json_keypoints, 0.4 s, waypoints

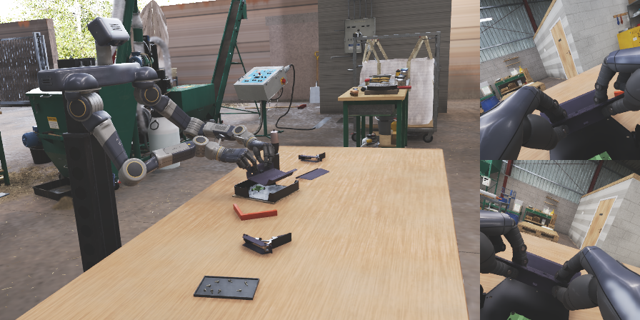R 624 86 110, 57 24 -79, 82 -24 52, 0, tips 14 42 124, 21 54 126, 7 52 125, -10 43 56, -22 41 51. L 648 166 108, 35 -51 -79, -82 24 -52, 0, tips 16 -43 123, 25 -54 126, 8 -52 125, -10 -43 56, -22 -42 51. Base. Camera 1258 -1576 580, -37 90 -23, 93 37 -6
{"right": {"points": [556.0, 57.1, 204.4, 616.1, 88.7, 104.9, 632.5, 83.8, 115.3], "thumb": [14.2, 42.2, 123.6], "index": [20.8, 53.6, 125.8], "middle": [7.4, 52.1, 124.7], "ring": [-9.9, 43.1, 55.9], "little": [-21.5, 41.5, 51.3]}, "left": {"points": [605.9, 227.2, 202.8, 639.7, 168.6, 103.2, 656.1, 163.8, 113.7], "thumb": [16.1, -42.6, 123.4], "index": [24.8, -54.1, 125.6], "middle": [7.7, -52.0, 125.3], "ring": [-10.0, -42.7, 56.0], "little": [-22.0, -41.6, 51.1]}, "base": [0.0, 0.0, 0.000]}

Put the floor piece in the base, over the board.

{"right": {"points": [553.9, 58.0, 179.1, 614.4, 89.3, 79.8, 630.8, 84.5, 90.3], "thumb": [13.5, 68.1, 110.6], "index": [19.8, 37.4, 118.7], "middle": [4.4, 37.5, 116.5], "ring": [-10.0, 43.4, 55.6], "little": [-21.0, 41.1, 51.4]}, "left": {"points": [602.8, 226.6, 179.1, 637.7, 168.7, 79.4, 654.1, 163.9, 89.9], "thumb": [13.0, -67.8, 111.2], "index": [21.0, -40.8, 119.8], "middle": [4.7, -38.4, 117.2], "ring": [-10.1, -42.7, 56.0], "little": [-21.4, -41.0, 51.6]}, "base": [0.0, -0.1, 0.000]}
